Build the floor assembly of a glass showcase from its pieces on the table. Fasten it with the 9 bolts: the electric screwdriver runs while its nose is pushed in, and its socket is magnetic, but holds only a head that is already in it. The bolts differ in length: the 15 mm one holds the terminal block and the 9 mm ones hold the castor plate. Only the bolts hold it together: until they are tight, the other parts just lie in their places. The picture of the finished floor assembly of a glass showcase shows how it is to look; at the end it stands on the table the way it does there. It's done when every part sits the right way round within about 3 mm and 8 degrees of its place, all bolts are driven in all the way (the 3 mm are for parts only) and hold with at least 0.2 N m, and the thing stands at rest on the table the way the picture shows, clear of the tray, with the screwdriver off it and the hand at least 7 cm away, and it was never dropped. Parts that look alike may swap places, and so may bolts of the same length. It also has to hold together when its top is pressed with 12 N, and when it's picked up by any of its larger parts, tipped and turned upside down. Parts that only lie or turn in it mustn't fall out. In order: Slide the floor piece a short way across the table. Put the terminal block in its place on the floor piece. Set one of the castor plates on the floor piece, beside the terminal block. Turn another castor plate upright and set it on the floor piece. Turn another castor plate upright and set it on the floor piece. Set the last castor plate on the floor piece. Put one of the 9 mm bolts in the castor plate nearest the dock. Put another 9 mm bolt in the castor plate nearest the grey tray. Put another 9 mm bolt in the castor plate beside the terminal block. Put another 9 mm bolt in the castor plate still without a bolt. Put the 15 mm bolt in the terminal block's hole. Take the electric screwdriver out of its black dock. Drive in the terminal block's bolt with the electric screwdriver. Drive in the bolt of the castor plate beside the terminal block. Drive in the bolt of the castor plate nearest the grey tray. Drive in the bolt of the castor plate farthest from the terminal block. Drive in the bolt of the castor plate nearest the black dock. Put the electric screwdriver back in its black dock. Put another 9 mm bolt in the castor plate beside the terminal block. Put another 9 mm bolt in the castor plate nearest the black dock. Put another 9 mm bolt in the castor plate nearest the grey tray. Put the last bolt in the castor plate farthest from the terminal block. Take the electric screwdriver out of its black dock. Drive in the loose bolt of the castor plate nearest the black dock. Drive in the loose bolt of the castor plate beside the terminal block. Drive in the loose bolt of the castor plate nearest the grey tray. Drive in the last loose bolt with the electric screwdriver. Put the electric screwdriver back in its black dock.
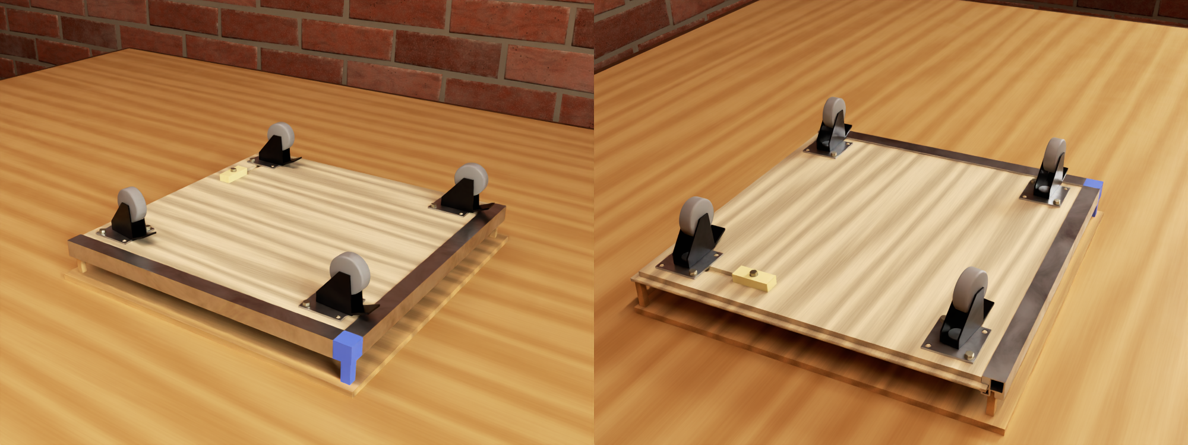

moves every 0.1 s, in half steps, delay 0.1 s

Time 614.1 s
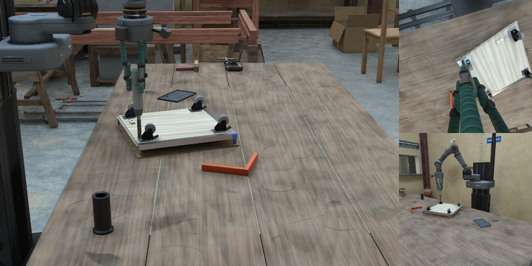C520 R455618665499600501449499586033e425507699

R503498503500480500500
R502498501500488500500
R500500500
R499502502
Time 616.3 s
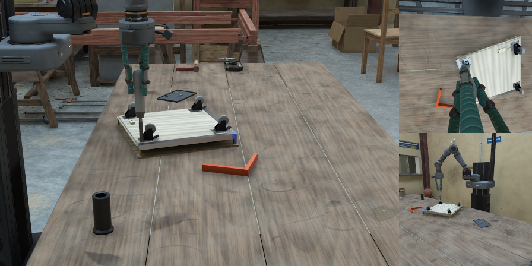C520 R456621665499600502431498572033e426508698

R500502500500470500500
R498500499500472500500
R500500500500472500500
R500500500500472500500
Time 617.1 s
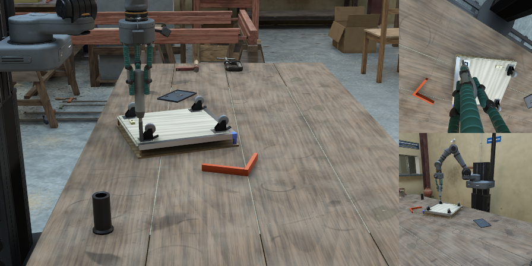C520 R456620665499600501406499534033e426507697

hold
hold
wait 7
R497496500
R497494500
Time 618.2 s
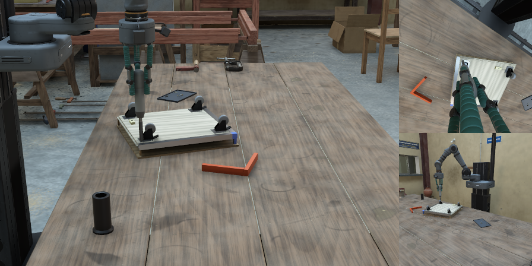C520 R456620665499600501405499532033e426507697

R498490499
R500486500
R500480500
R500472500
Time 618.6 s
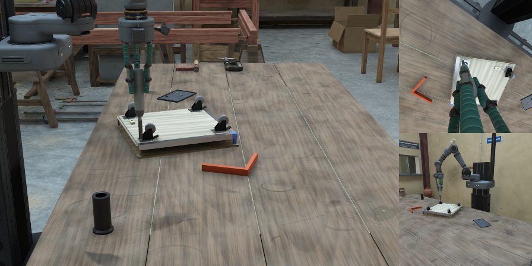C520 R455619665499600501405499532033e425506697

R501464506499502502500
R501460511497504500500
R501460527494506498500
R501464540491508495500
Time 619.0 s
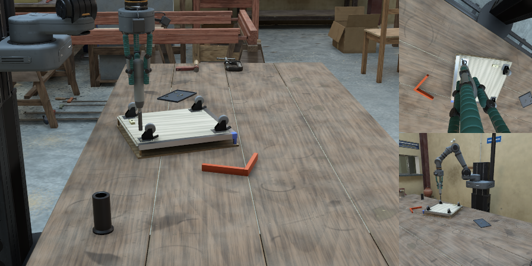C520 R456612666499600500406499533033e422504701

R501474550488512496500
R504490555487514497500
R507510552488512496500
R506524543488510496500
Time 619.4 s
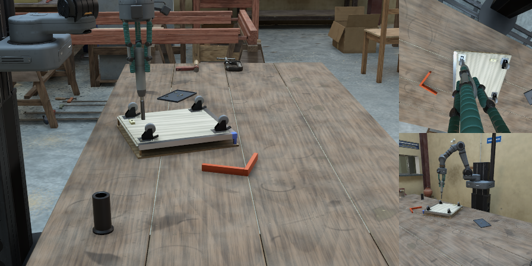C520 R456607677503600491409506541033e417500716

R503532528493508496500
R503534515497504497500
R503532503
R501526498
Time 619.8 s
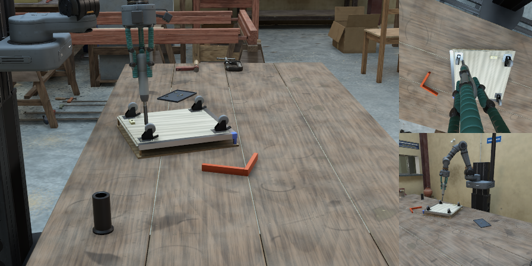C520 R457614683505599485412511546033e418501721

R500514500500500500500
R500506500
hold
hold
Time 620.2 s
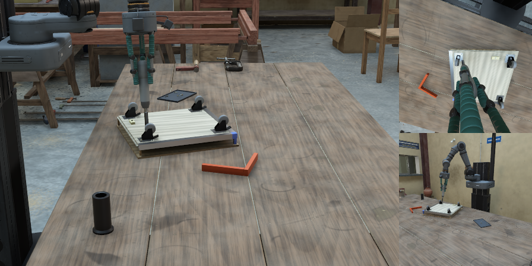C520 R457618683505599485412511546033e421502719

hold
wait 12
R498496499
R498494499
R500488500
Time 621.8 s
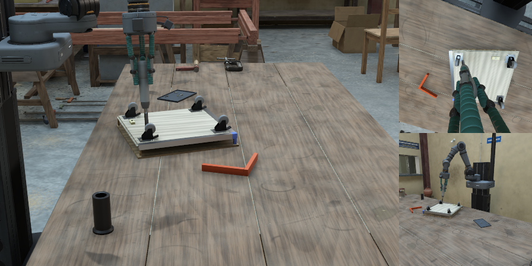C520 R457618683505599485412511546033e421502719

R502480501
R500472497
R496464492502500501500
R496460479504502501500
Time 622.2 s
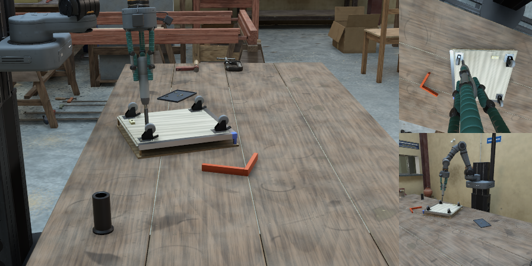C520 R457615683505599485412511546033e419501720

R497462466509502502500
R495472452510502503500
R494486441512502504500
R495506439513502503500
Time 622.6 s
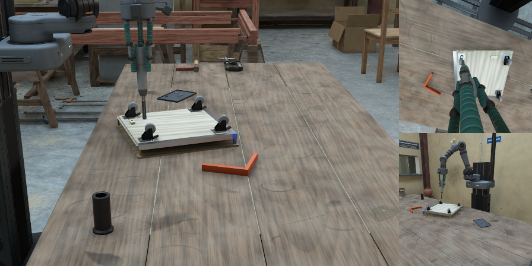C520 R456607677503599489412508547033e417501716

R499522445513502503500
R498532458507502504500
R500536474504500501500
R499532489
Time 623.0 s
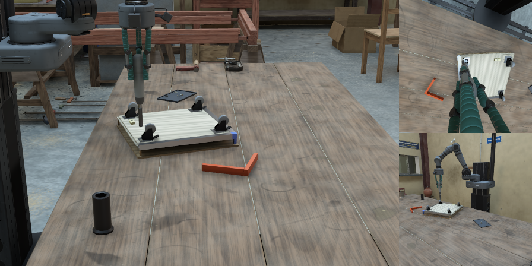C520 R456611664499600500413499549033e423504700

R497526497
R497518500
R499510502
hold
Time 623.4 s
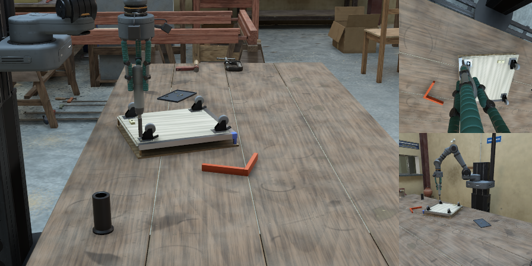C520 R456617662499600501413499548033e425507697

R500500500
R500498500
hold
hold
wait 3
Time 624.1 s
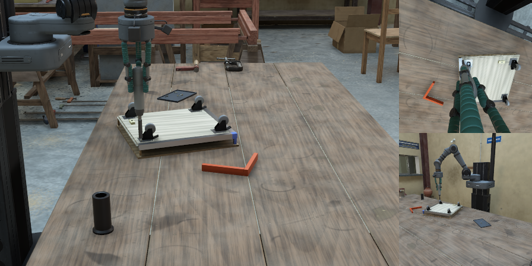C520 R456618662499600501413499548033e425507696

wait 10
R500498503500502500500
R499498504
R499500507500504500500
R500502510500506500500
R498502512500506500500
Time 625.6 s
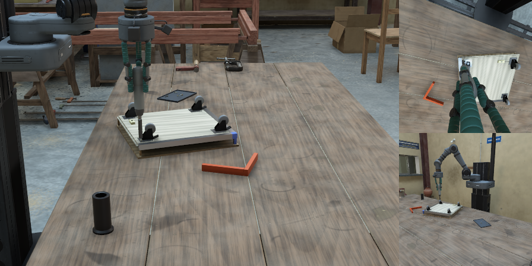C520 R456618663499600501413499550033e425507697

R498500509500504500500
R498498506500504500500
R499500504
hold
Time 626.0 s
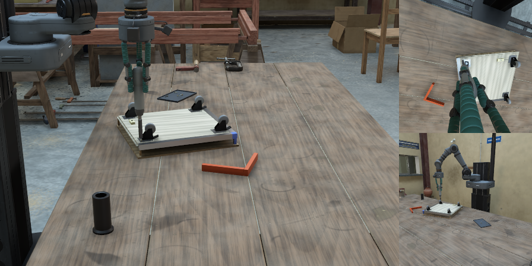C520 R455619665499600501415499553033e425506698

R500502500
R500502500
R500504500
R500504500
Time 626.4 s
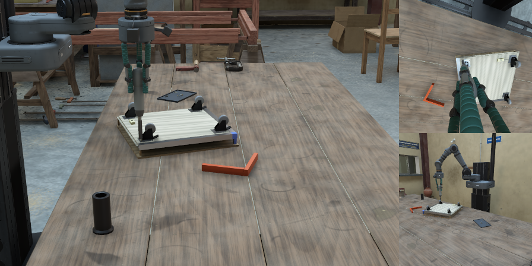C520 R455619665499600501416499554033e425507698

R499504502
R500498500
hold
hold
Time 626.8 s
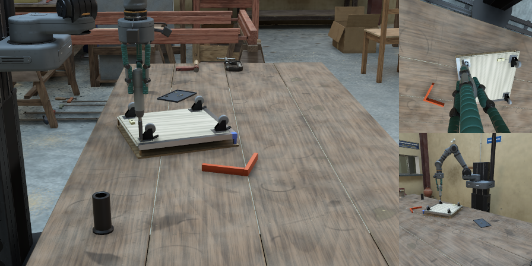C520 R455620666500600501416499554033e426507698

hold
hold
hold
R499498502
R499498502500494500500
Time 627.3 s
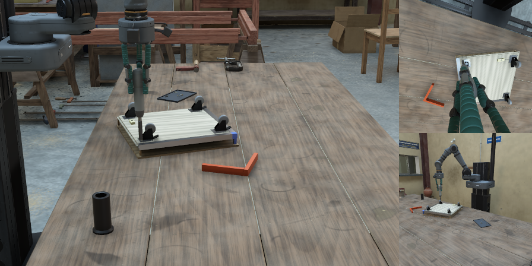C520 R455620665499600501416499554033e426507698

R500500503500490500500
R502500501500488500500
R502500501500488500500
R500500503502488501500
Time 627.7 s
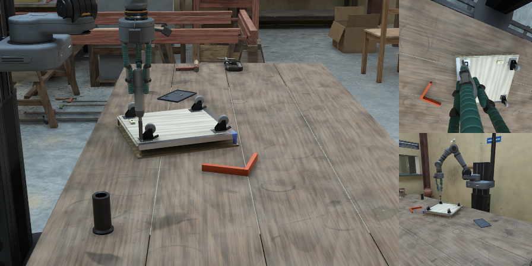C520 R455620666499600500412499547033e426507698

R499500502502488501500
R496500502500488500500
R496500502500488500500
R497500500502488501500
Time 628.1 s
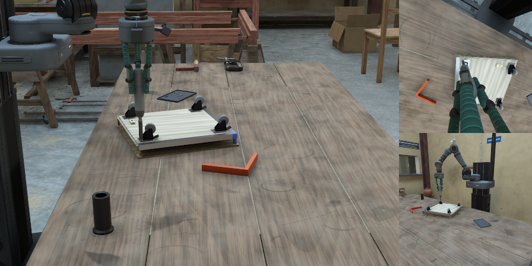C520 R455620666500600500408500538033e425506698

R498500499502488501500
R498500499502488501500
R498500499500488500500
R500498497500488500500
